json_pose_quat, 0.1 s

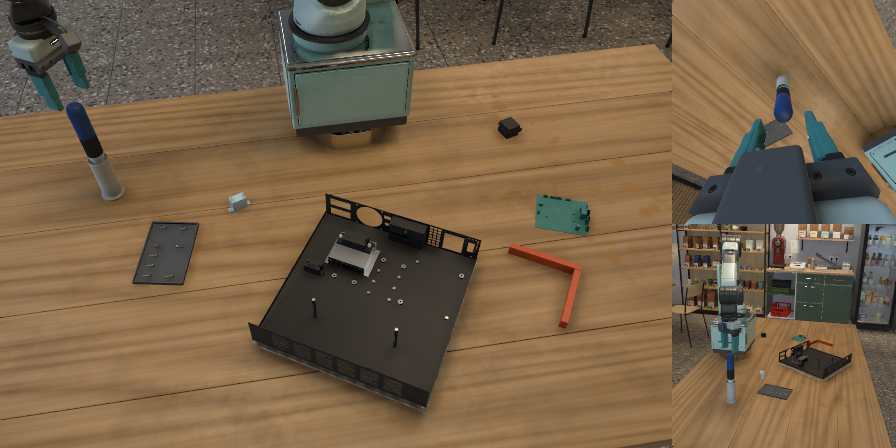R 140 -520 263, 0 1 -100, -83 56 0, 58. Camera 1050 -164 892, -64 8 -76, 15 99 -2
{"arm": {"position": [0.140, -0.520, 0.263], "rotation": [0.001, -0.469, 0.883, 0.003], "gripper": 0.058}}

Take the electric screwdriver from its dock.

{"arm": {"position": [0.140, -0.520, 0.262]}}
